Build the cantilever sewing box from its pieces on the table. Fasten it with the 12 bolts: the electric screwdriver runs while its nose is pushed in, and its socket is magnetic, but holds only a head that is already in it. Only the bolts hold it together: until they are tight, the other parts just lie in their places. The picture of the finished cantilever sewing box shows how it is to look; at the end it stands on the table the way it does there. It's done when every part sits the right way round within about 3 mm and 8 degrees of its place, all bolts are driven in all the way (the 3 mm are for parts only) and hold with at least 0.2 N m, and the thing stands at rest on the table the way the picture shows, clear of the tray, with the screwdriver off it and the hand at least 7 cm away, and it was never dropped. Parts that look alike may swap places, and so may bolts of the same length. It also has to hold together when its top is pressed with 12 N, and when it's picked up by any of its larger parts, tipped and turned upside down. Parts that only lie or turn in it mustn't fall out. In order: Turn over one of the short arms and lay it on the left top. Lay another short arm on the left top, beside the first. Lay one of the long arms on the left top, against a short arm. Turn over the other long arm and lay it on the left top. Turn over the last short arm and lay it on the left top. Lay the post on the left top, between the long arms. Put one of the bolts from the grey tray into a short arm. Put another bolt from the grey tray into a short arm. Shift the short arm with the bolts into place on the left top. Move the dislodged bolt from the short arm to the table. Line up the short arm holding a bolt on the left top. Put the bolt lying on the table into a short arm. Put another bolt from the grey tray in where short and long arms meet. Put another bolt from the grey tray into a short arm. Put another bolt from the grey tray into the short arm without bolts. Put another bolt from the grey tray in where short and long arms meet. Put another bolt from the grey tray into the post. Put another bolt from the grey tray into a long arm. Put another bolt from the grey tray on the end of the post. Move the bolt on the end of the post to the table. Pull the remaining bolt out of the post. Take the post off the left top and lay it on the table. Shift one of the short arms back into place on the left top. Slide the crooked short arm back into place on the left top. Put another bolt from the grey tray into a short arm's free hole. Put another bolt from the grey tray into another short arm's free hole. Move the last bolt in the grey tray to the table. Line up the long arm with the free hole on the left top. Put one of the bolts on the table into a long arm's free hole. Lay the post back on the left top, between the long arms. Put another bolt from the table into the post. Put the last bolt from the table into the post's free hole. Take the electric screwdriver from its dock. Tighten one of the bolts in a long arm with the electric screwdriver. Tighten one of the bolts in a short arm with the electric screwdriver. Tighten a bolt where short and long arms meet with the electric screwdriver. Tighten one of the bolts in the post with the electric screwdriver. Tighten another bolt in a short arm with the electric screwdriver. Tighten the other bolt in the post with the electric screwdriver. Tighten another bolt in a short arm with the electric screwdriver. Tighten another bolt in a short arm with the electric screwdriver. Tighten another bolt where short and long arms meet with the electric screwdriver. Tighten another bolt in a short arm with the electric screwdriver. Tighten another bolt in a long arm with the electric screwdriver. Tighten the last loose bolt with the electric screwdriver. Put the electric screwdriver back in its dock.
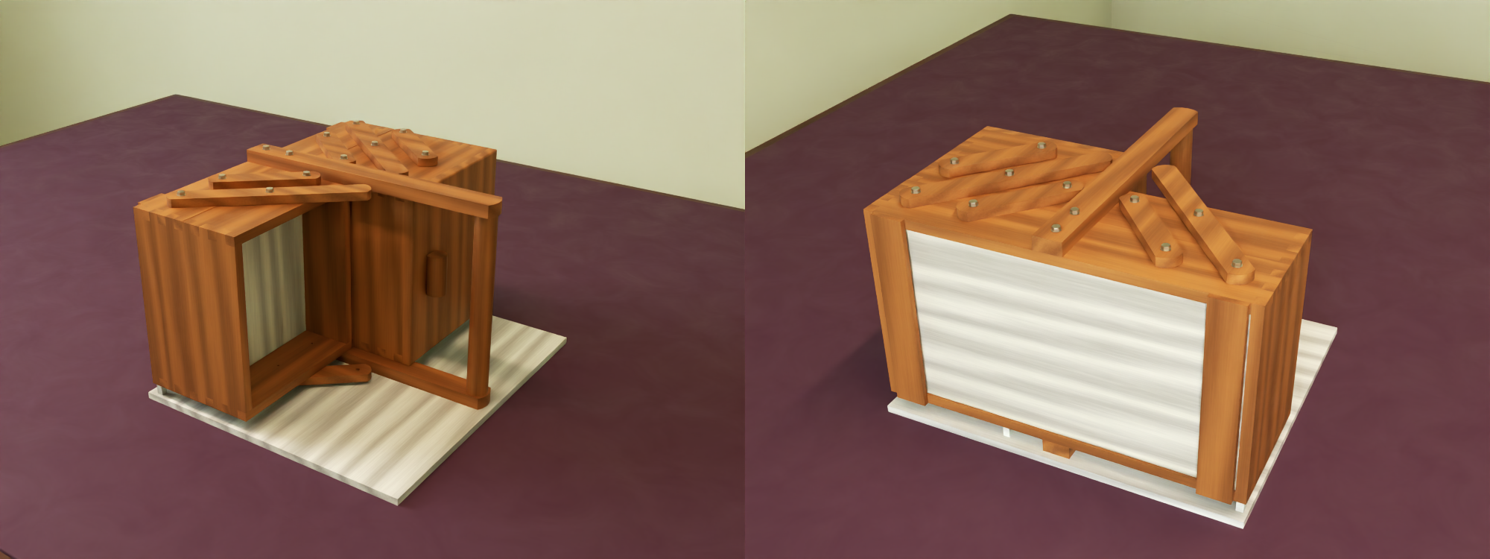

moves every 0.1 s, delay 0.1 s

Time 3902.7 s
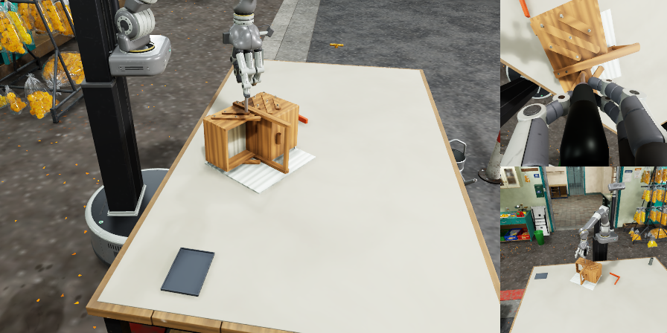C533 R497637584499600499542499409019t500477675i530516677m500519677r470595676e439542660

R500505501
hold
hold
hold
R501504500
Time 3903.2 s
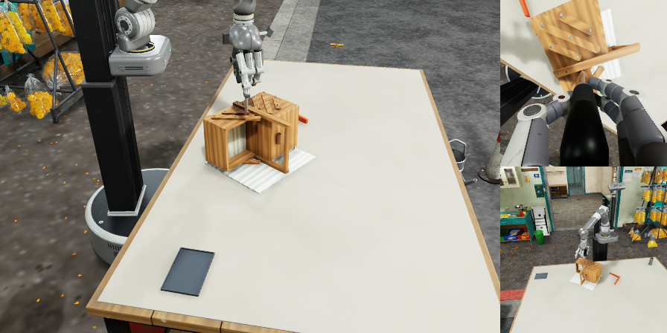C533 R497638584499600498543499410019t500477675i530516677m500519677r470595676e439542660

hold
hold
hold
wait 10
R501503501
R501501501
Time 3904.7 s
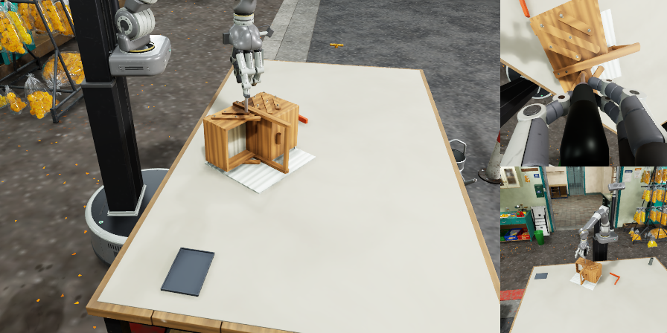C533 R497637584499600499542499409019t500477675i530516677m500519677r470595676e439542660

R500496500
R500490500
R500486502
R497483506
R493489514
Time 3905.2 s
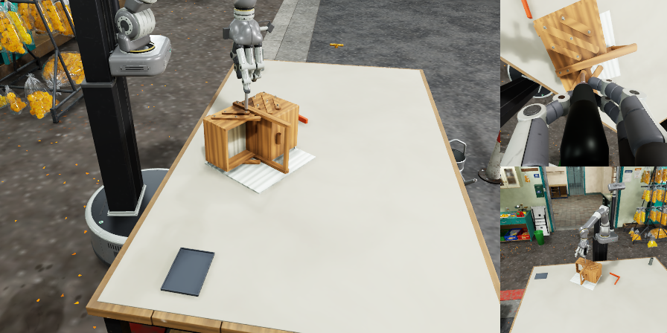C533 R497633584499600499542499409019t500477675i530516678m500519677r470595676e438541661

R490494520
R490497522500501500500
R493499519
R496500511501500500500
hold
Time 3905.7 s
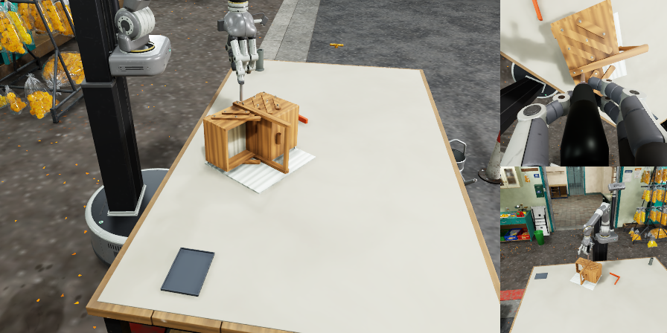C533 R492631594499600498542499409019t500477675i530516678m500519677r470595676e431535667

R499499500
hold
hold
hold
hold
hold
hold
hold
hold
hold
hold
hold
hold
hold
hold
hold
hold
hold
hold
hold
hold
hold
hold
hold
hold
hold
hold
Rt500522491
hold
hold
hold
hold
hold
hold
hold
hold
hold
hold
Ri500482492
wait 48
R501500501
R505501502
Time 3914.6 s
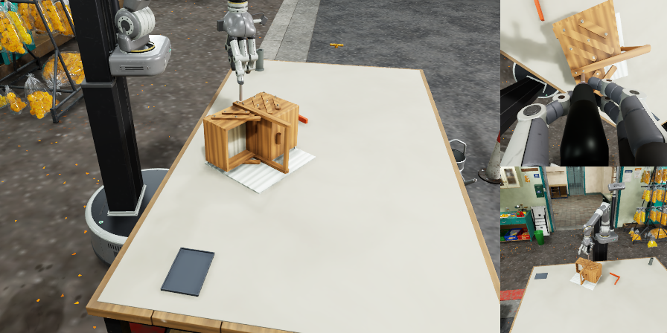C533 R492631594499600499542500409019t500477675i530516677m500519677r470595676e431535668

R506503502
R504503501
R501502501
R499501501500500499500
R499501501
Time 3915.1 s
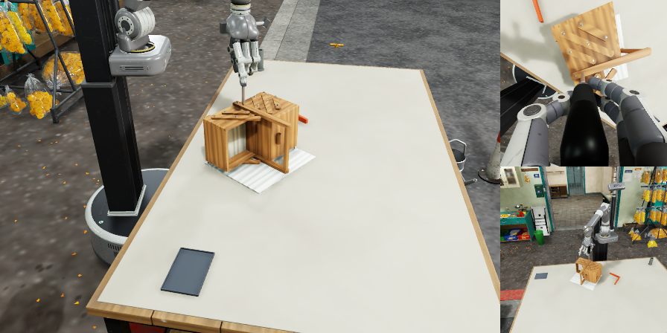C533 R494633595499600499542500409019t500477675i530516677m500519677r470595676e432536667

R500501500
R500502500
Ri500483493
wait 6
R500502500
R500504500
hold
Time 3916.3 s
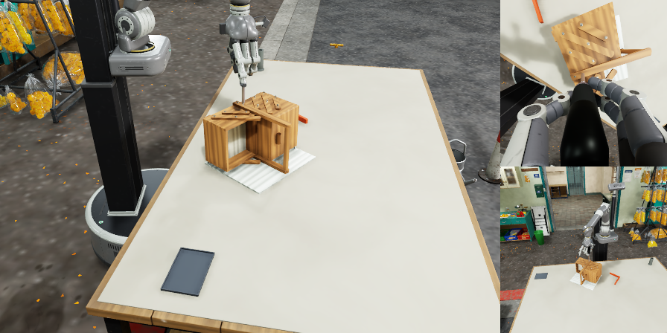C533 R494634595499600499542499409019t500477675i530516677m500519677r470595676e432536667

R500504500
hold
R500504501
hold
R500504501
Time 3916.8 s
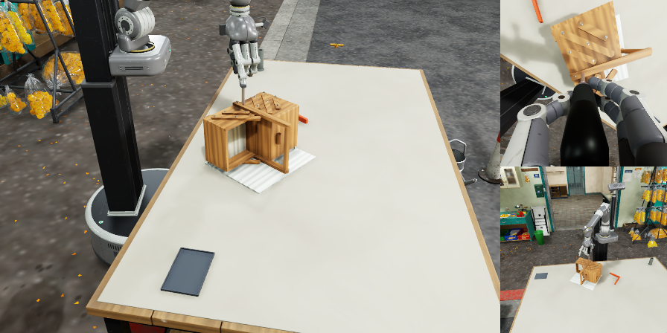C533 R494634595499600499542499409019t500477675i530516677m500519677r470595676e432536667

hold
R500504500
R500505500
hold
hold
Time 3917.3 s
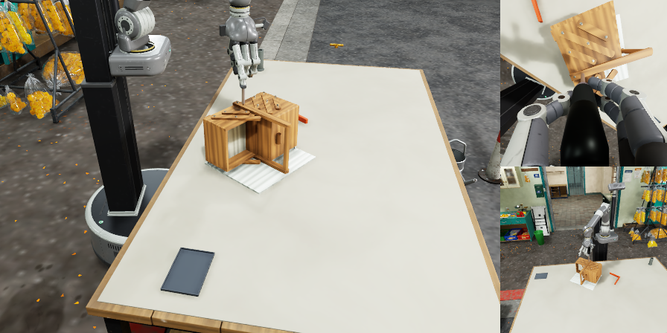C533 R494635595499600499542499409019t500477675i530516677m500519677r470595676e432536667

R501504501
R501505501
hold
hold
hold
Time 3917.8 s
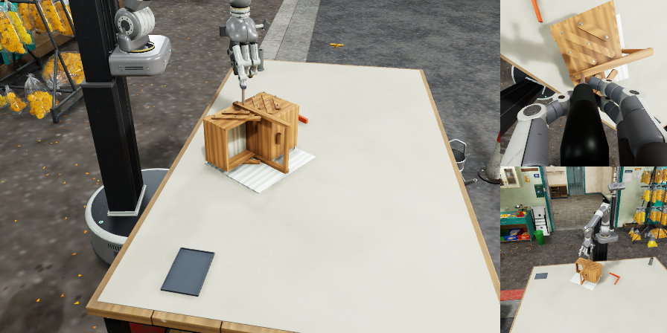C533 R494635595499600499542499409019t500477675i530516677m500519677r470595676e433536667

R500505501
hold
hold
hold
hold
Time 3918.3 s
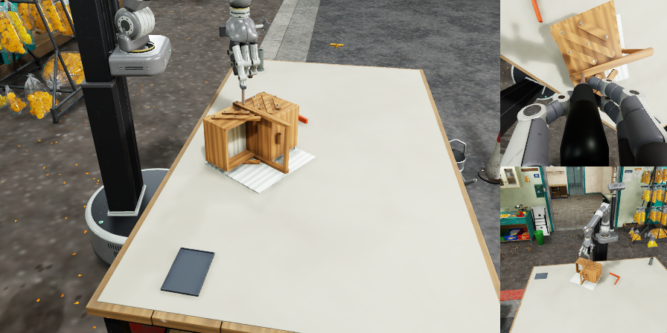C533 R494636595500600499542499409019t500477675i530516677m500519677r470595676e433536667

hold
hold
hold
R501505501
hold
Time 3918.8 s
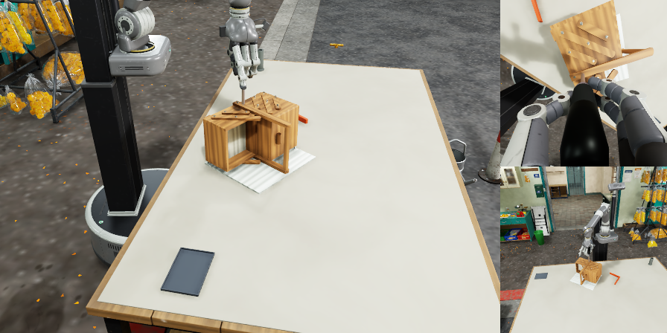C533 R494636595500600499542499409019t500477675i530516677m500519677r470595676e433536667

hold
hold
hold
R500505500
hold
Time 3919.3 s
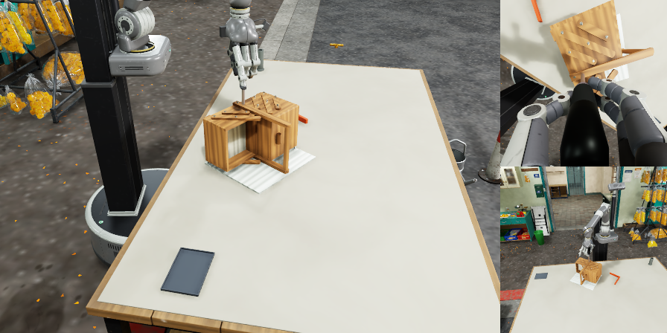C533 R494636595499600499542499409019t500477675i530516677m500519677r470595676e433536667

hold
R501505501
hold
R501506501
hold
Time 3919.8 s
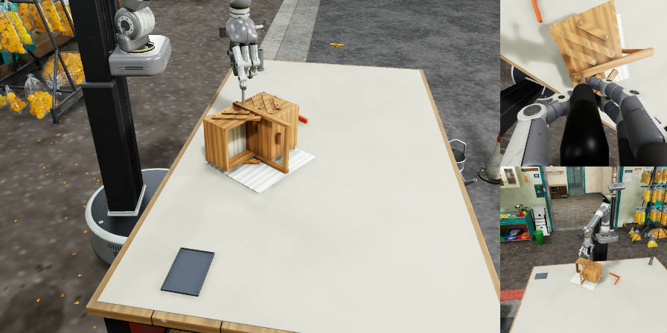C533 R494636595500600499542499409019t500477675i530516677m500518677r470595676e433536667

hold
hold
hold
hold
hold
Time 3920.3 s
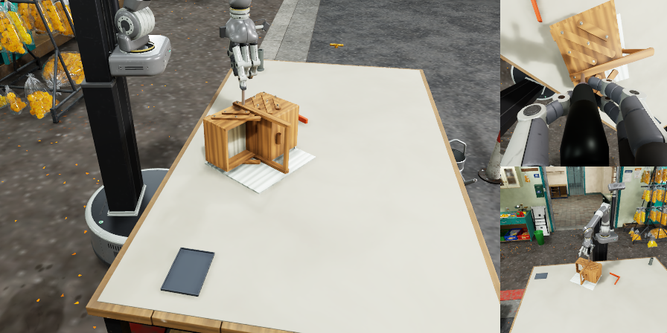C533 R494636595499600499542499409019t500477675i530516677m500518677r470595676e433536667

hold
hold
hold
hold
hold
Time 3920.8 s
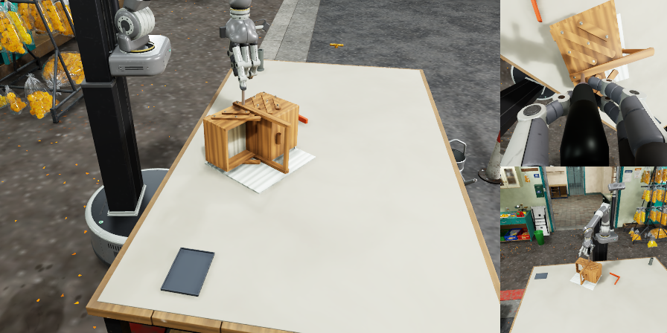C533 R494636595499600499542499409019t500477675i530516677m500518677r470595676e433536667

hold
hold
R500505501
hold
hold
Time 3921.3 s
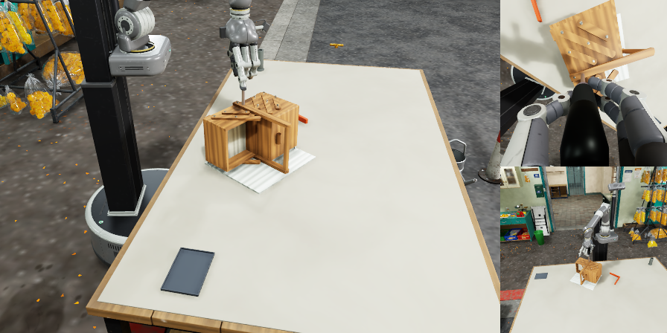C533 R494636595499600499542499409019t500477675i530516677m500518677r470595676e433536667

hold
hold
hold
hold
hold
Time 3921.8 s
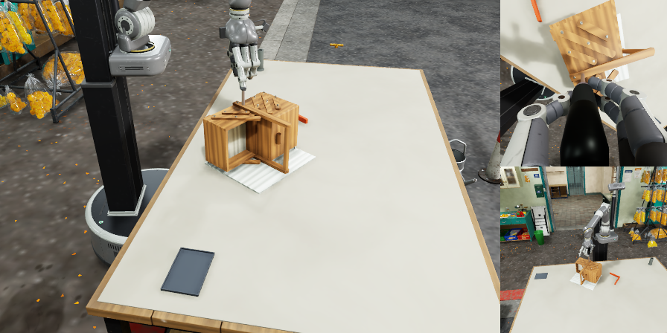C533 R494637595500600499542499409019t500477675i530516677m500518677r470595676e433536667

R501505500
hold
hold
R501504501
hold
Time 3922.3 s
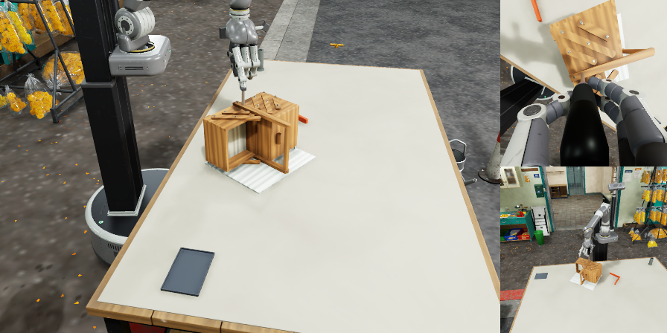C533 R494637595500600499542499409019t500477675i530516677m500518677r470595676e433536667

R501505501
hold
hold
hold
hold
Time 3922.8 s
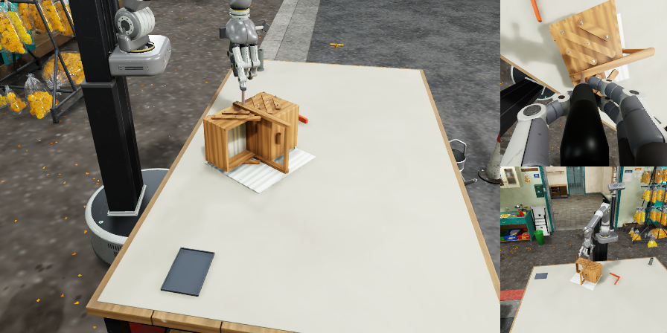C533 R494637595499600499542499409019t500477675i530516677m500518677r470595676e433536667

hold
hold
hold
hold
hold
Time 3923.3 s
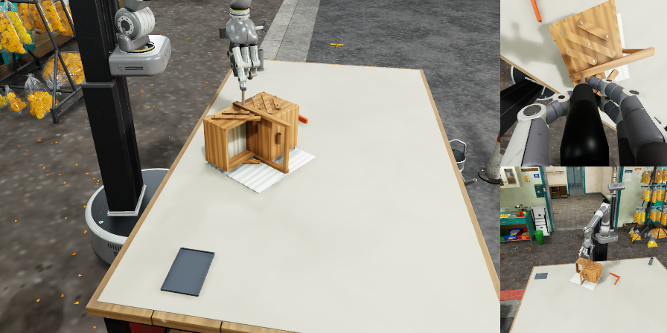C533 R494637595499600499542499409019t500477675i530516677m500518677r470595676e433536667

hold
hold
hold
hold
hold
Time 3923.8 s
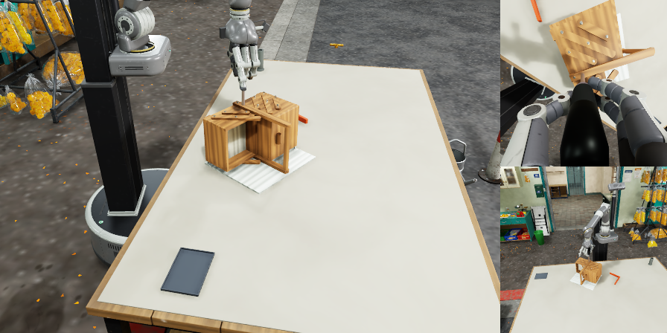C533 R494637595499600499542499409019t500477675i530516677m500518677r470595676e433536667

hold
R501503501
R500498501
R501493500
R503489500
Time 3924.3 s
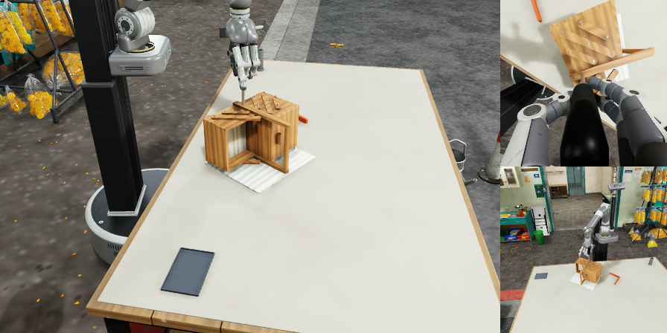C533 R494636595499600499542499409019t500477675i530516678m500518677r470595676e433536667

R506485500t500523490
R514488497
R522495494500500500500
R522501494
R516502496i500482492
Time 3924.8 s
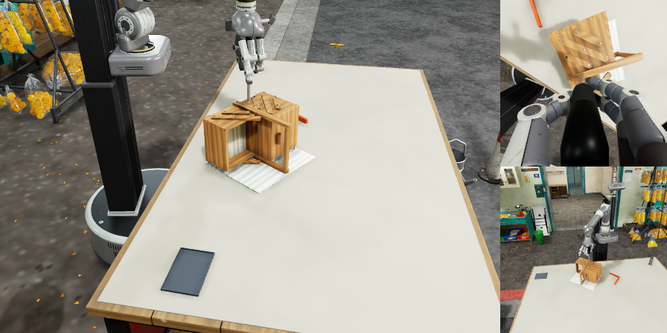C533 R500631594499600499542499409019t500477675i530516678m500518677r470595676e436538666

R508501498
hold
R501499500
hold
hold
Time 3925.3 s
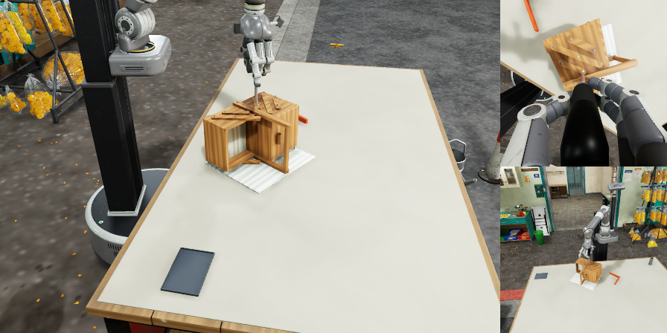C533 R505632592499600499542500409019t500477675i530516678m500518677r470595676e440541664

hold
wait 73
R501500501
R504501502
R506502502
R503503501
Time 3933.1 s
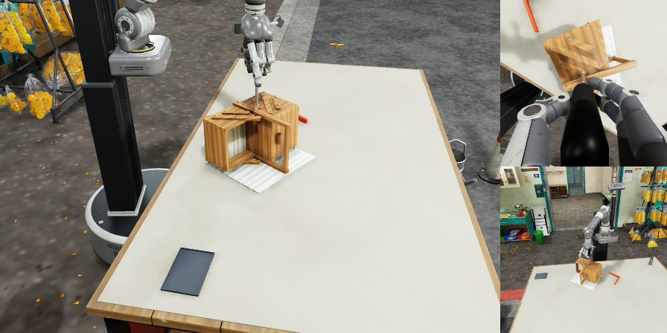C533 R506633593499600499542499409019t500477675i530516678m500518677r470595676e440541664

R500503500
R499502500
R499501500
R499501500
R498501500
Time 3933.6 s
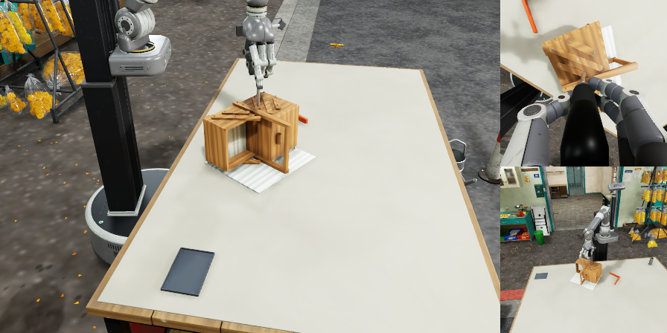C533 R507635593499600499542499409019t500477675i530516678m500518677r470595676e441542664

hold
hold
hold
hold
hold
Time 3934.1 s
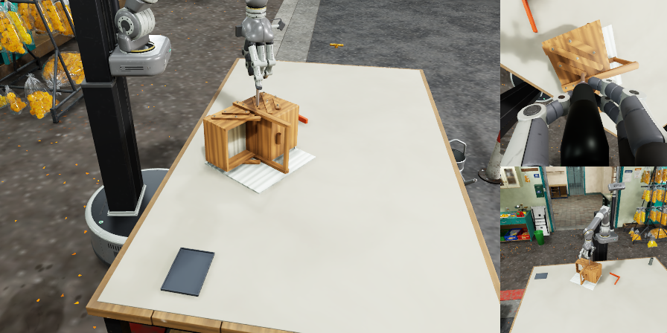C533 R506635593499600499542499409019t500477675i530516678m500518677r470595676e441542664

hold
hold
hold
R500501500
R499502501
hold
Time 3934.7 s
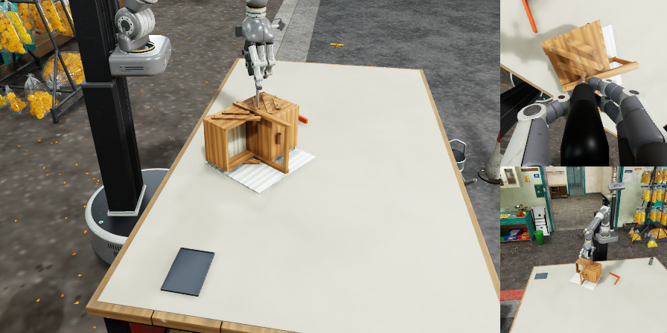C533 R506635593499600499542499409018t500477675i530516678m500518677r470595676e441542664

R500502500
R500503500
hold
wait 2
R500503500
hold
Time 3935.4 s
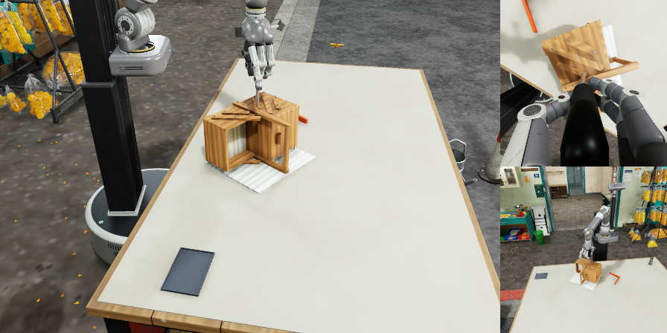C533 R506635593499600499542499409018t500477675i530516678m500518677r470595676e441542664

hold
hold
R500503501
R500504501
hold
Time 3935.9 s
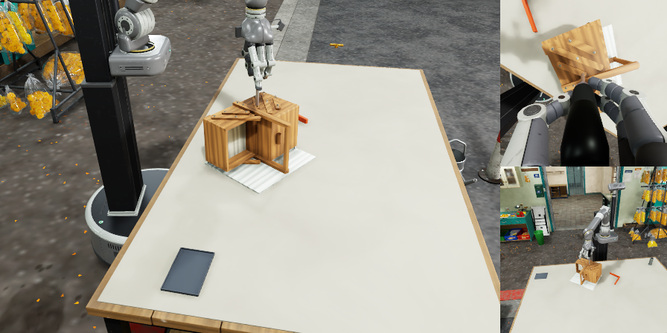C533 R506635593499600499542499409018t500477675i530516678m500518677r470595676e441542664

hold
hold
hold
hold
hold
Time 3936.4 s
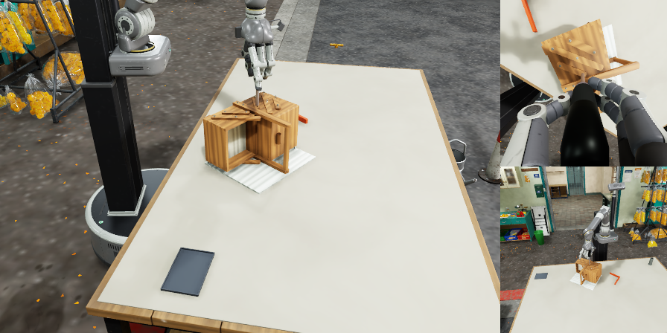C533 R506636593499600499542499409018t500477675i530516678m500518677r470595676e441542664

R500504500
hold
hold
hold
hold
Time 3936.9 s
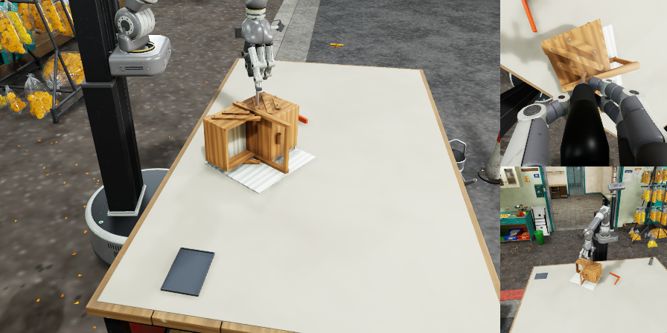C533 R506636593499600499542499409018t500477675i530516678m500518677r470595676e441542664

R500504501
hold
hold
R500504500
hold
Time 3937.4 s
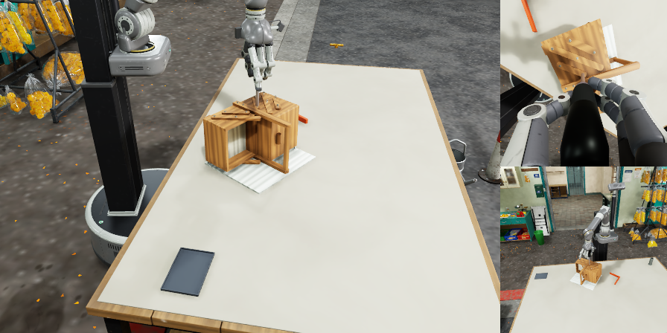C533 R506636593499600499542499409018t500477675i530516678m500518677r470595676e441542664

hold
R500504501
hold
hold
R500504500
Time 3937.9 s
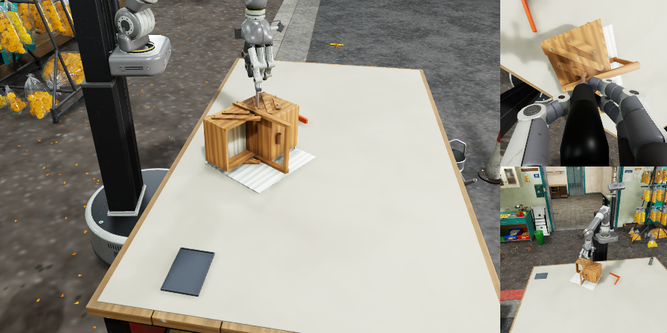C533 R506636593500600499542499409018t500477675i530516678m500518677r470595676e441542664

hold
hold
hold
hold
hold
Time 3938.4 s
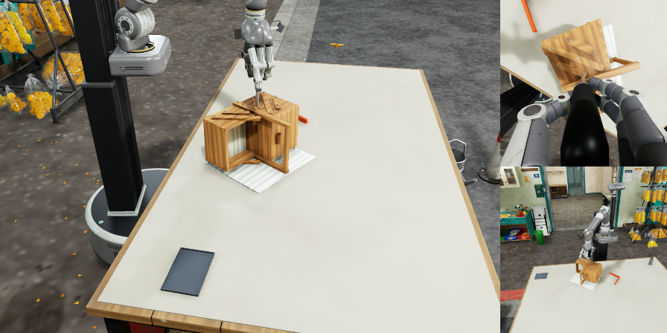C533 R506637593500600499542499409018t500477675i530516678m500518677r470595676e441542664

hold
hold
hold
R501504500
hold
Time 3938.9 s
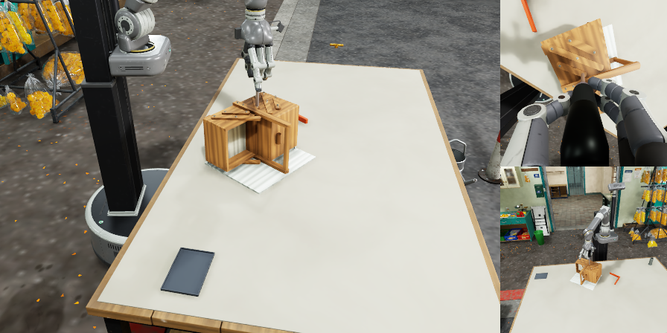C533 R506637593500600499542499409018t500477675i530516678m500518677r470595676e441542664

hold
hold
hold
R500504501
hold
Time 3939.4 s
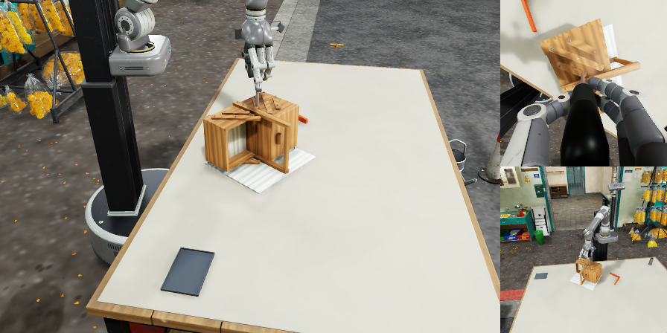C533 R506637593499600499542499409018t500477675i530516678m500518677r470595676e441542664

hold
hold
hold
R500504500
hold
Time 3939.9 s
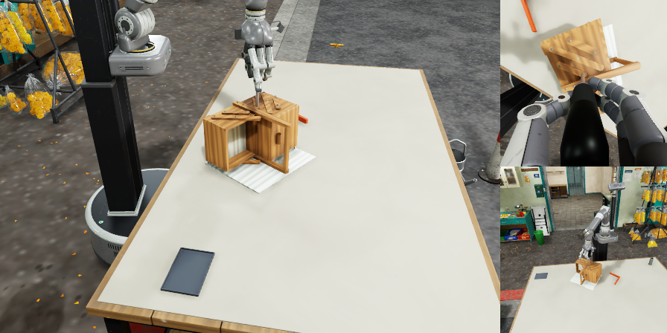C533 R506637593499600499542499409018t500477675i530516678m500518677r470595676e441542664

hold
R501505500
hold
hold
hold
